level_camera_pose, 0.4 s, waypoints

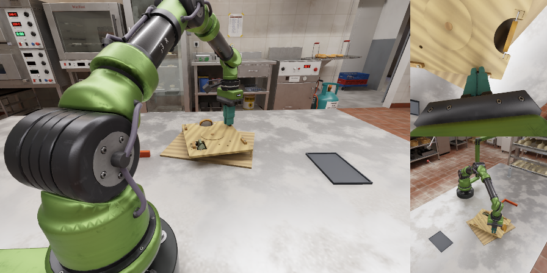R 87 257 682, 1 100 0, -52 1 85, 5. Camera 314, -1 43 90, 100 1 0
R522564421501600500448501585005

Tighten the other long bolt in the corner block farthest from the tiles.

R521564422500600500507500600006
